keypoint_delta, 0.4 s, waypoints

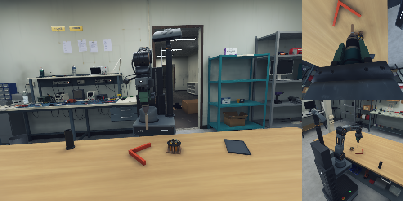R -33 100 708, 4 100 -1, 24 0 97, 35. Base. Camera 369, -1 15 99, 100 4 0

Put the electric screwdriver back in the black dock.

R341490525508500535491500467 B500500500
